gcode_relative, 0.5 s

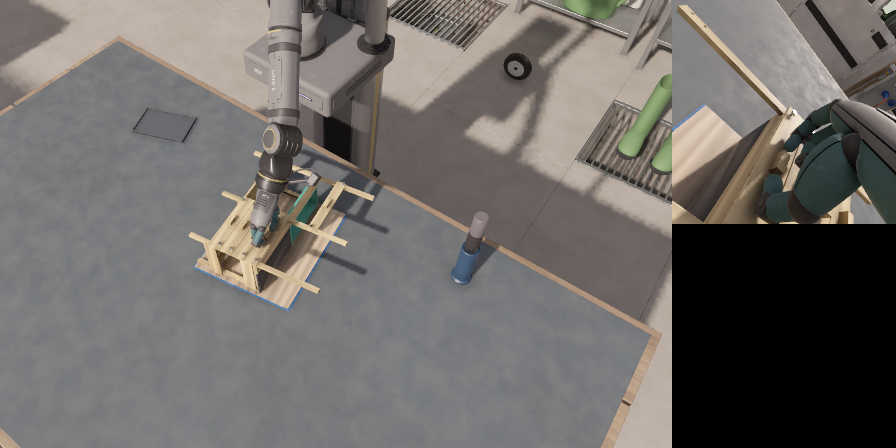R 556 317 120, 1 0 -100, 99 16 0, 16, tips 14 20 90, 14 60 92, 5 36 62. Base. Camera 1042 854 1138, -48 -35 -81, -60 80 1

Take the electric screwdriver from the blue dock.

G91 G1 X-4.8 Y-1.1 Z28.2 A0.0 B0.0 C0.0 S16.2
